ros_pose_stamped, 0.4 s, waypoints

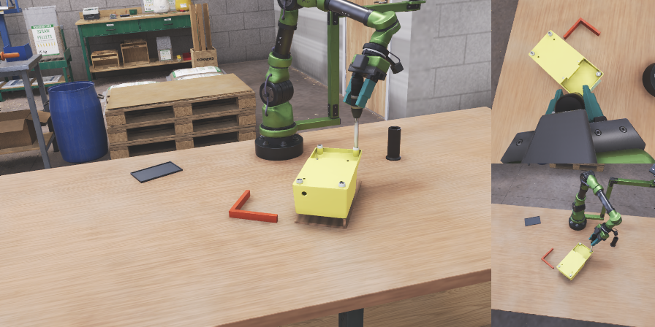R 356 120 256, 19 -49 -85, -94 -33 -2, 37. Camera 1510 -410 604, -91 17 -38, 21 97 -7
pose: {position: {x: 0.3556, y: 0.1201, z: 0.2559}, orientation: {x: 0.783, y: -0.559, z: 0.229, w: 0.148}}
gripper: {position: 0.0370}

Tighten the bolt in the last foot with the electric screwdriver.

pose: {position: {x: 0.3549, y: 0.1194, z: 0.2520}, orientation: {x: 0.783, y: -0.559, z: 0.227, w: 0.149}}
gripper: {position: 0.0003}
